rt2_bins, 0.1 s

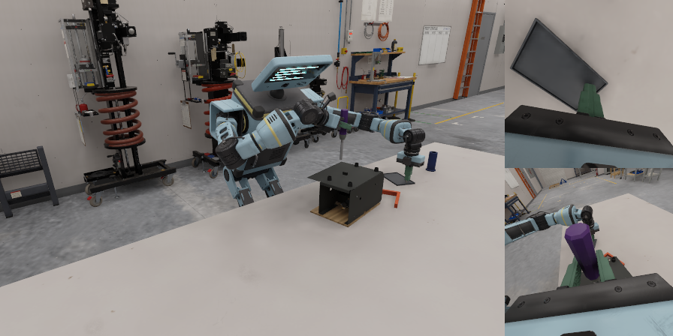R 539 24 342, 8 92 -37, 100 -9 -1, 27. L 578 453 27, 0 -1 -100, 99 10 -1, 0. Base. Camera 1352 -924 624, -79 50 -35, 54 84 -4

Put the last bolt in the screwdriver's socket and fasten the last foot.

0 128 128 128 128 128 128 255 128 128 127 128 128 128 255 128 128 128
